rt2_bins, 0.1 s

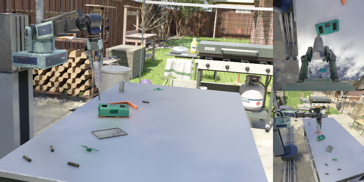R 589 -405 287, 8 9 -99, 98 15 10, 37. Base. Camera 1145 -2028 555, -20 95 -23, 98 21 5

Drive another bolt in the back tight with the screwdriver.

0 128 138 128 124 130 128 251 128 128 128
